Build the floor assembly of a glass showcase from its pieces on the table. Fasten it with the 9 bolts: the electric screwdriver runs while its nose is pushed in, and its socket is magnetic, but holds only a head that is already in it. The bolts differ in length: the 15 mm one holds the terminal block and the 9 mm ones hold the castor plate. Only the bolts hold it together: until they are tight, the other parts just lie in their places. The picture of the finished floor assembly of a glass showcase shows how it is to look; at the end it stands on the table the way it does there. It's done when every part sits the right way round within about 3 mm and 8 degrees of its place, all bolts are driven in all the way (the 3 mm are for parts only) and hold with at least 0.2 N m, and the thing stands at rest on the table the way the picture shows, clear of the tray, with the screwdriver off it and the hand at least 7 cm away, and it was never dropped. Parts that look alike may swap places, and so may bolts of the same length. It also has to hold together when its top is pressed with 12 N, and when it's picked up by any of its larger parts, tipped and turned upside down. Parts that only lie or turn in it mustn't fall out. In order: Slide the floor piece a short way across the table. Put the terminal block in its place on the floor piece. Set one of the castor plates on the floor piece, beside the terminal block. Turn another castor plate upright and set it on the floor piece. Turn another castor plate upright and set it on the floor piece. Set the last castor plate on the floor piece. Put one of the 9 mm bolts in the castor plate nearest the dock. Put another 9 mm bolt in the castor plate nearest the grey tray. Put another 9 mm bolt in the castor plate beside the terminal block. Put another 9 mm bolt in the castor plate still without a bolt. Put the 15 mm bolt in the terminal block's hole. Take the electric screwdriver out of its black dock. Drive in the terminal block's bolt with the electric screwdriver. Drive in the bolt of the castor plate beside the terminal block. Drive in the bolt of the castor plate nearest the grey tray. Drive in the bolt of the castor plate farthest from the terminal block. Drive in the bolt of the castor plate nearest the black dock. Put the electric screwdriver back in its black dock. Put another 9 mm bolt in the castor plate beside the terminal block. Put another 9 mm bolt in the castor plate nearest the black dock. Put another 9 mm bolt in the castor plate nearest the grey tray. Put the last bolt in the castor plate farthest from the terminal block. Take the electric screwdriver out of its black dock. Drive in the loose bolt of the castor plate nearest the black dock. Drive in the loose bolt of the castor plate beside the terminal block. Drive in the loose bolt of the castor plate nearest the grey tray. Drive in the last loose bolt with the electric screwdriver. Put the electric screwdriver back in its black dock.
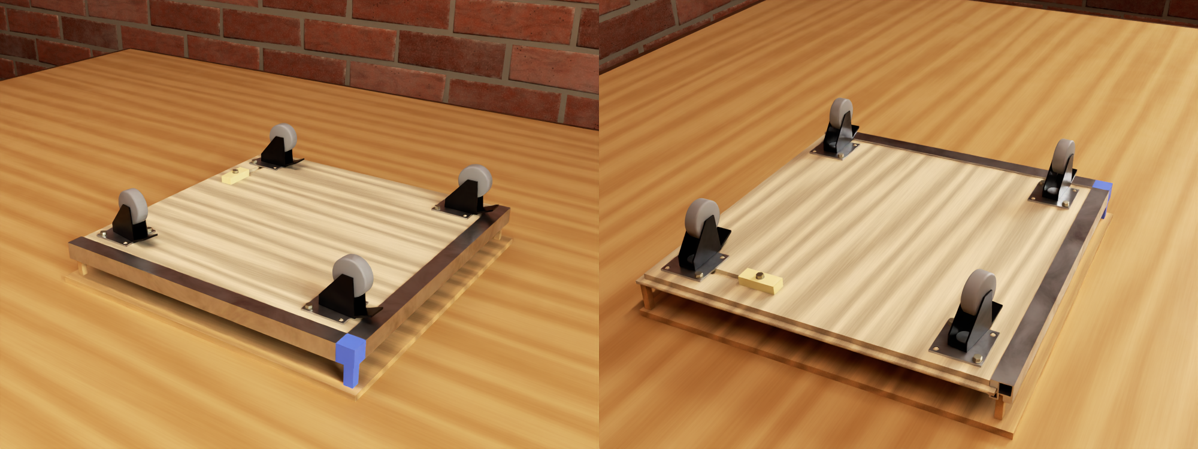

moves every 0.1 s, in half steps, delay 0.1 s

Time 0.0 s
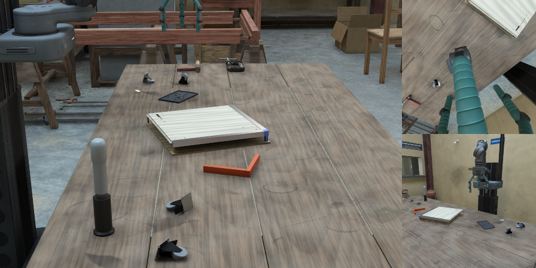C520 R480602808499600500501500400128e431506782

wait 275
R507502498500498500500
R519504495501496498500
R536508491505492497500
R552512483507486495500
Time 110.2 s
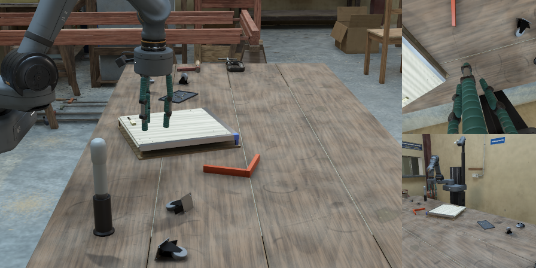C520 R468634628496600502547504412056e431525601

R523506405499512502500
R523506405500512500500
R523506405500512500500
R522506407499512502500
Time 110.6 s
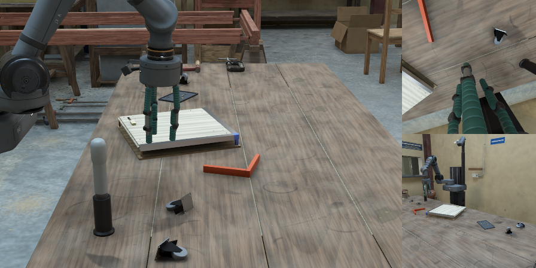C520 R473635608495600503539505408056e433526589

R522506410499512502500
R522506410499512502500
R521504404499512502500
R524504404498510499500
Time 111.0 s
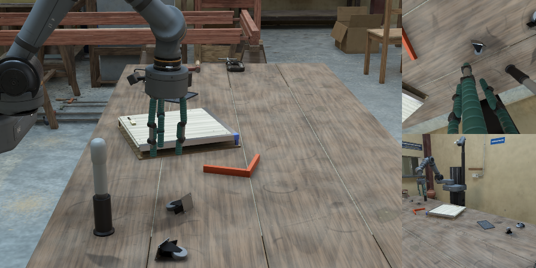C520 R478637587494600504530505405056e436527578

R524508404498510499500
R523508405499512502500
R523504405499512502500
R522504407500512500500e510526446
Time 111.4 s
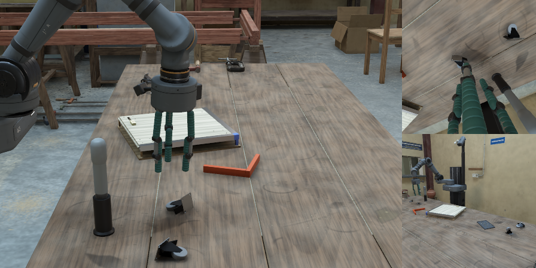C520 R483638566493600504522506403056e440531567

R522506407498512499500
R521506404497512500500
R523508402499512502500
R521510404499512502500
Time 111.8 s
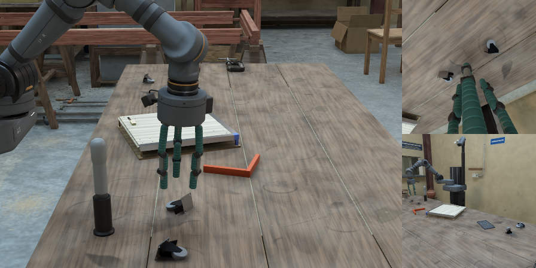C520 R488639545493600505513506401056e443538555

R519510410498512499500
R518516424498510499500
R515526437497508500500
R514538455
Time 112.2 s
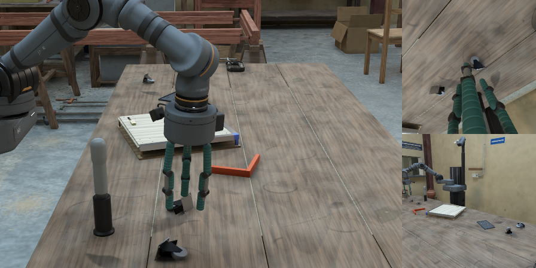C520 R493642525492600506504506400056e448547544

R511544470498502499500
R510544485498502499500
R507540495
R503532500
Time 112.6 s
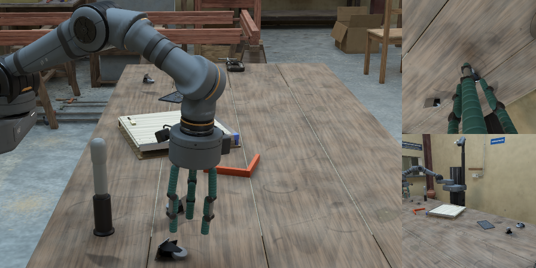C520 R495650518492600506501506400056e452556539

R500520500
R500508500
hold
hold
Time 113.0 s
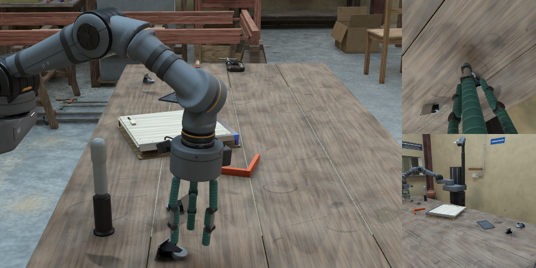C520 R495656518492600505501505400056e453558539

hold
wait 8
R498502499
R497506500
R493510502
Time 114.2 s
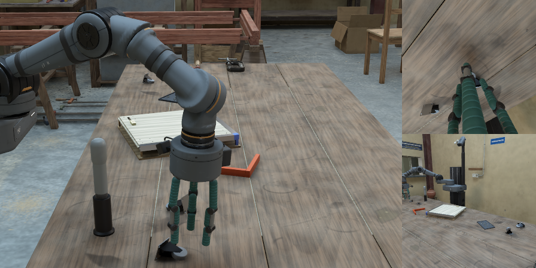C520 R495656518492600505501505400056e453558539

R489516504
R487522503500502500500
R490528502
R494532501
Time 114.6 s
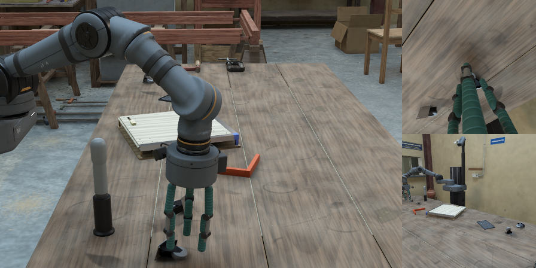C520 R493660518492600505500505400056e452558539

R497532500
R500524500
R501516498
R500508500
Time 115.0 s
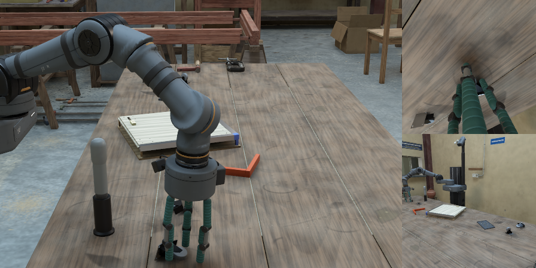C520 R492666518492600505500505400056e453561538

hold
R500500500
hold
R500500500500500500473
hold
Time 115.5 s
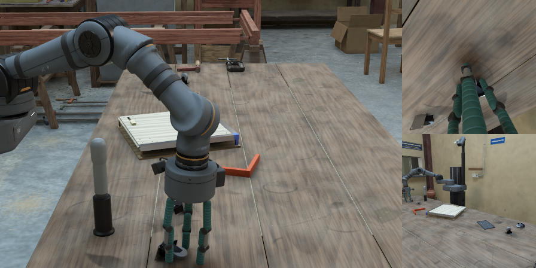C520 R492667518492600505500505400056e454562538

hold
hold
hold
hold
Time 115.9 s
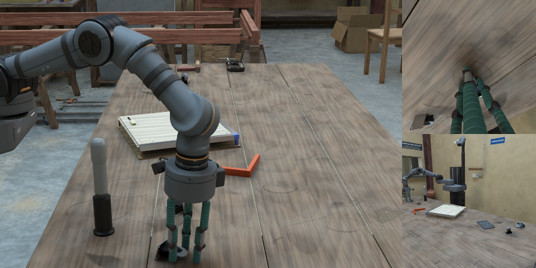C520 R492667519492600505500505400039e454562538

hold
hold
R501500498500502500500
R500500497498506499500
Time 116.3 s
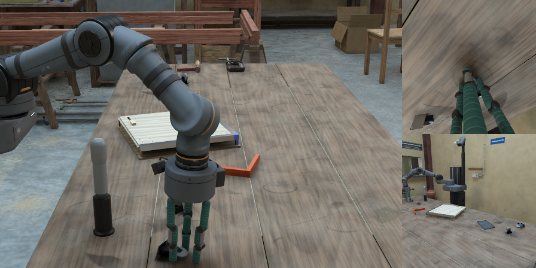C520 R492667519492600505500505400038e454562538

R498498499497512497500
R496498499494518498500
R497496500491524498500
R497494500490530497500
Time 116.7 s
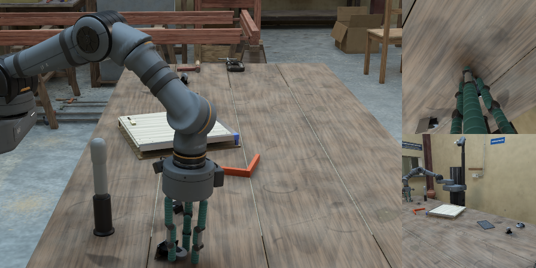C520 R492667518494600502489502401038e453560538

R497492500491532495500
R496492499491534495500
R496494499491534495500e488482508
R496494499489532494500
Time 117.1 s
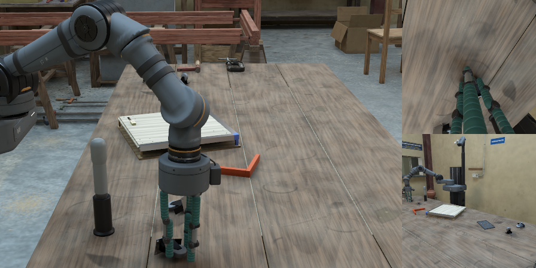C520 R491665518497600496464495407038e452555541

R494494498491532492500
R496492499491534492500
R496492499492534494500
R498492499491532492500
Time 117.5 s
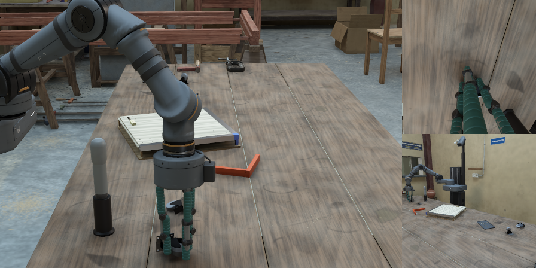C520 R490664517501599489441491420038e449551543

R496494499487530494500
R497492500484528497500
R497492503480526499500
R496492505475524503500
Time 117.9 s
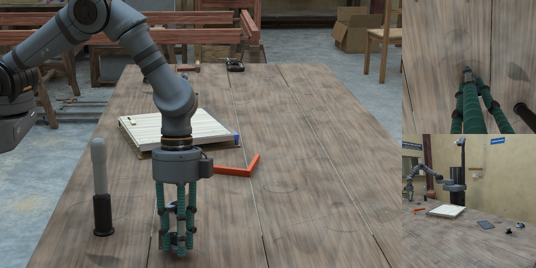C520 R489662517501598478424486436038e450548547

R498490506472522503500
R501490506470520502500
R499490504467520502500
R499490504466520501500
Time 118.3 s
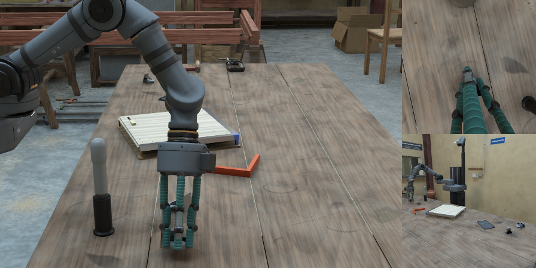C520 R489660518494591459416474453038e454548556

R500490503467518499500
R500492503467518499500
R497494503467518499500
R499494504467516499500
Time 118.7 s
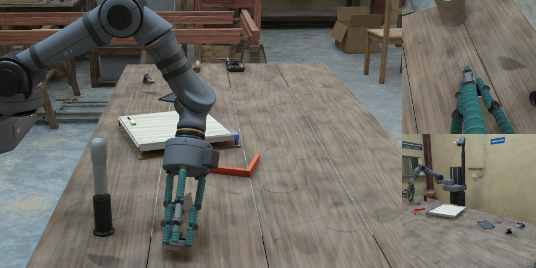C520 R488659519488580441411466471038e460553566

R500494503466514503500
R502498504467512506500
R502500504468512508500
R502500507467510509500
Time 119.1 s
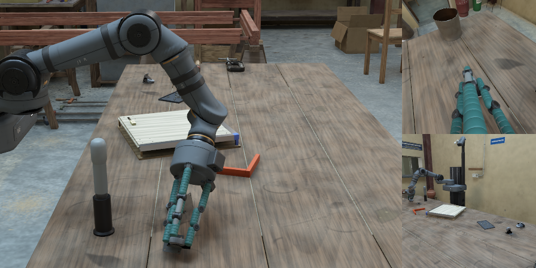C520 R489658519478561424409458493038e468564575

R501500506468508508500
R502500504471506507500
R500498503478506505500
R499498502485504503500
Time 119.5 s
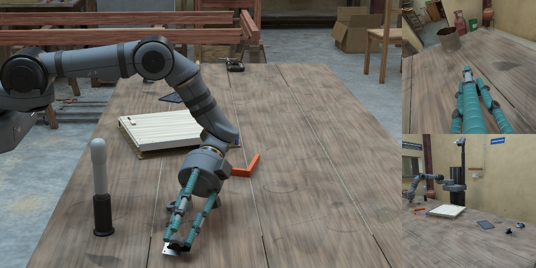C520 R489658520469541414412453509038e474580583

R499500502
hold
R500500500500500500500
hold
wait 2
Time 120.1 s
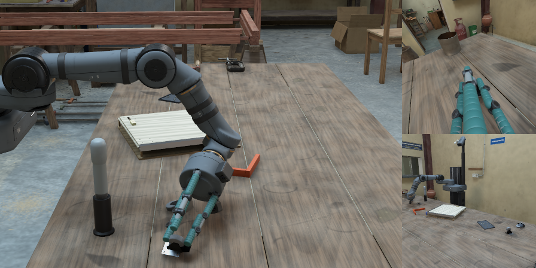C520 R489657521468536412413453512038e475585585

R500504500
hold
R500504503
R501502506
R504502511
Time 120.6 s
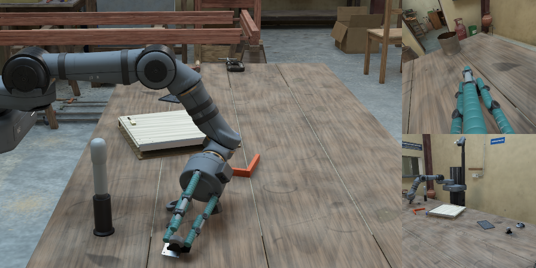C520 R489658521468536412413453513038e475586585

R506504515503500500500
R506504518504500498500
R506506518506500499500
R508506519506500499500
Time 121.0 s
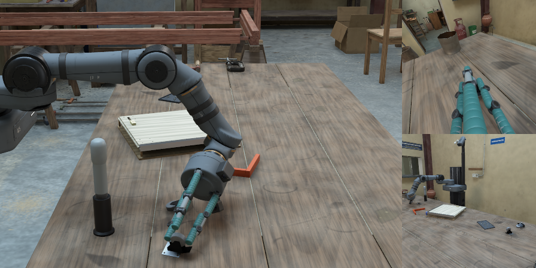C520 R489658523468536412412453513038e475586587

R507504516
R504502511
R502502504503500500500
hold
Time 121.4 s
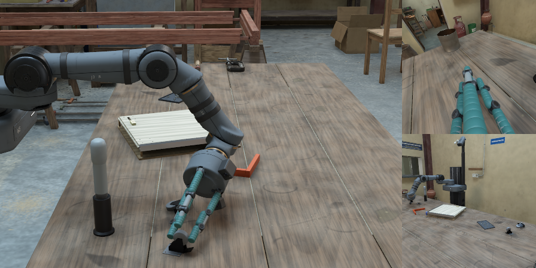C520 R490658526468538413412453512038e475586588

hold
R502502501501500498518
hold
hold
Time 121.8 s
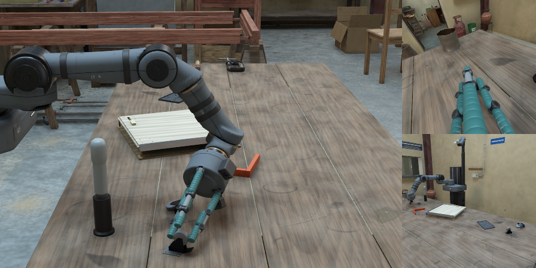C520 R491659526468538413412454512039e475586588

hold
hold
hold
hold
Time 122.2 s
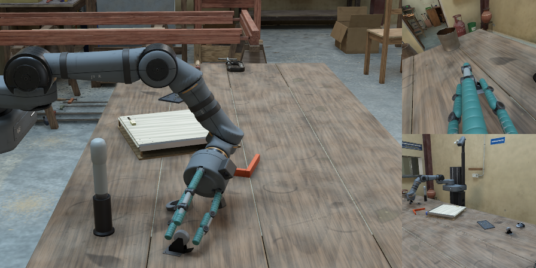C520 R491659526468539414412454512056e475586588

R500500500503500500500
R498500499510500498500
R498500496517500495500
R498500496523500491500
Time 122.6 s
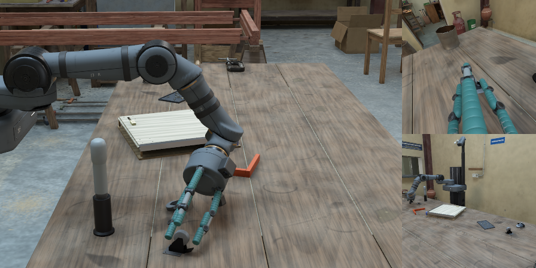C520 R491659526469543416411454509056e475583587

R498502499530500488500
R498500496534500489500
R499500494536502488500
R499502494537502486500
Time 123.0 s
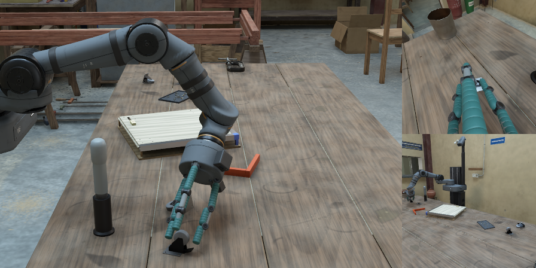C520 R490659525473564428408461499056e471570580

R498502496537500486500
R497502495537500486500
R497502495537502489500
R497504495537502489500
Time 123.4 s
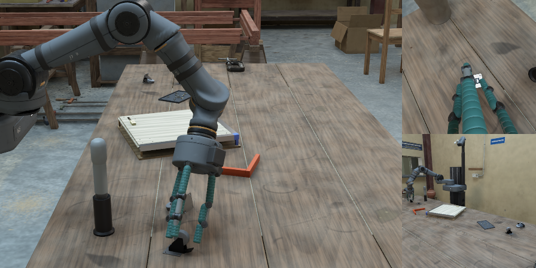C520 R490659524481583448404472491056e464557569

R497504495537500486500
R495502493537500486500
R497504495539500488500
R499506494537500489500
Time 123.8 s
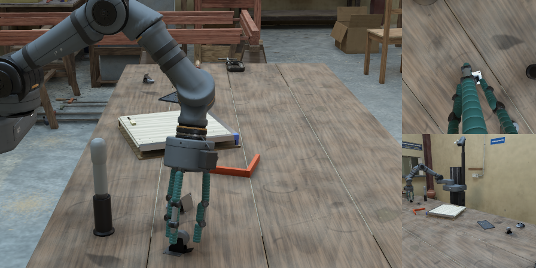C520 R490660524490596473402485485056e456550557

R501504493533500488500
R498504493529500490500
R498502496522500492500
R500504497515500494500
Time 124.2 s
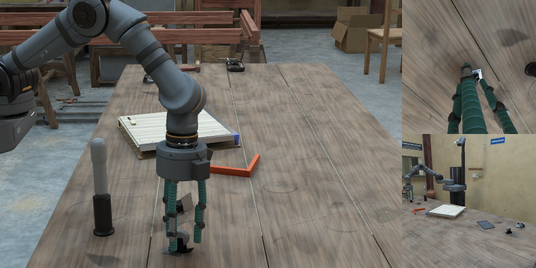C520 R490661522498600495402497483056e450549545

hold
hold
hold
hold
R500500500
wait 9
R497502500
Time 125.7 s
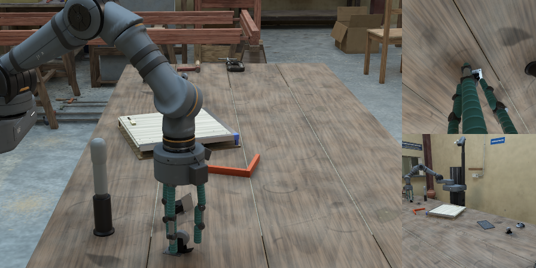C520 R490661522500600500402500483056e448550542

R493506502500500500473
hold
hold
hold
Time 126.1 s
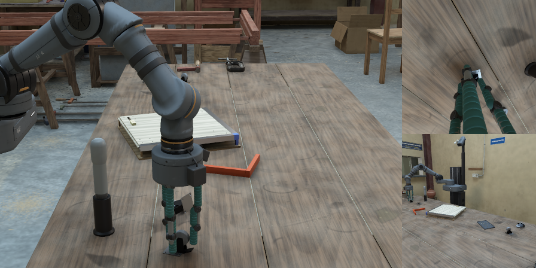C520 R489662522500600500402500483041e448550542

hold
hold
hold
hold
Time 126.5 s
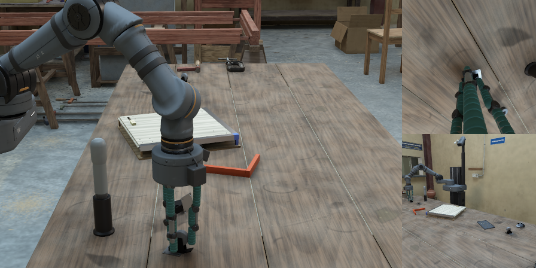C520 R489662522500600500402500483038e448550542

hold
R500496500
R500490500
R500476500
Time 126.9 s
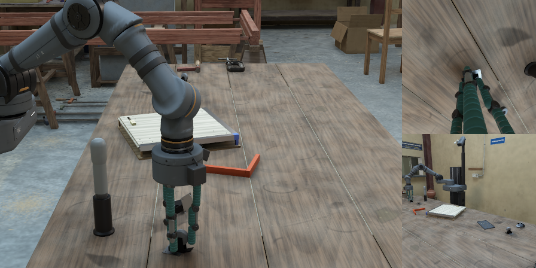C520 R489661522500600500402500483037e448550542

R500458500
R500436500
R500422500502500501500
R499418502
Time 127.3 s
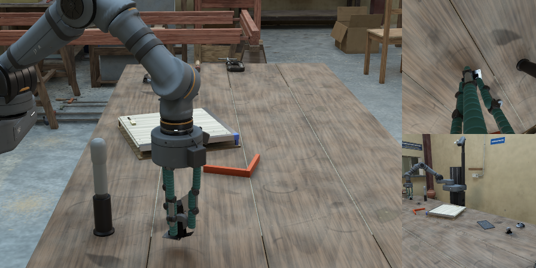C520 R489650522500600500402500483037e445545543

R499424502
R499444502
R500466500
R501484498
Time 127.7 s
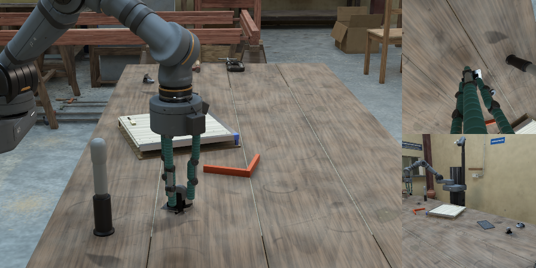C520 R489635523500600501402500483037e440538546

hold
hold
hold
R499500502
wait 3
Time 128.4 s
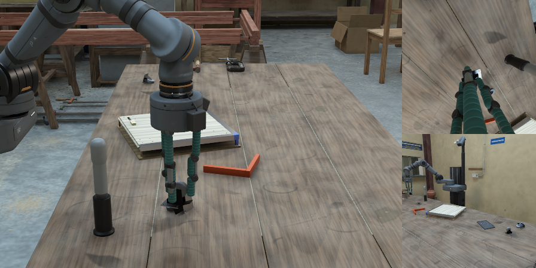C520 R489634523499600501402499483037e440538546

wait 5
R498500509
R496498520500498500500
R492498538500496500500
R487498554500494500500
R483498571500492500500
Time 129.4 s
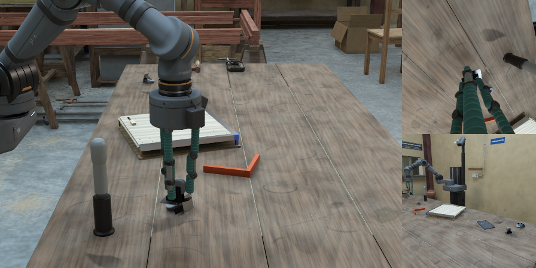C520 R488634527499600501402500481037e439536549

R483498587500492500500
R481500596502492501500
R480500597502490501500
R479500596502490501500
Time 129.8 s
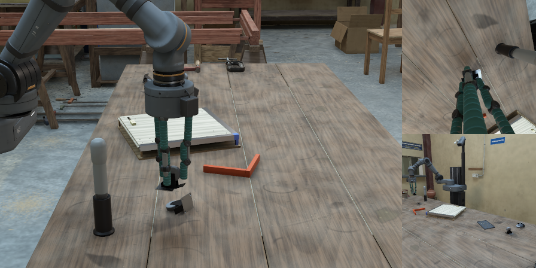C520 R484634545500600500403500475037e435529559

R479498596502490501500
R479498599502490501500
R478498600502492501500
R479500599502490501500
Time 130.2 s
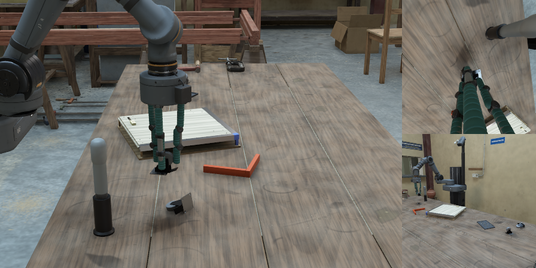C520 R479634567500600500405500468037e432525571

R477500598502490501500e490494544
R477500598502490501500
R477498598502490501500
R479498599502490501500
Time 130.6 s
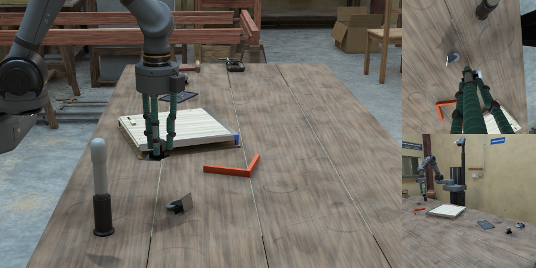C520 R474634588499600500408499461037e429523581

R479498599500490500500
R477498598500490500500
R477498595502490501500
R477500595502492501500
